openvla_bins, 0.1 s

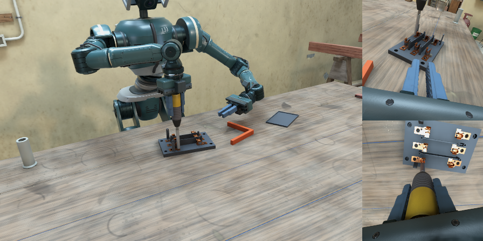R -17 -34 986, 6 91 40, 81 -27 51, 35. L 172 -27 1173, -78 47 -41, -58 -29 76, 13. Base. Camera 529, -6 -92 -40

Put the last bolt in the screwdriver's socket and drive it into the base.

128 128 128 128 128 128 47 128 128 128 128 128 128 30 128 128 128
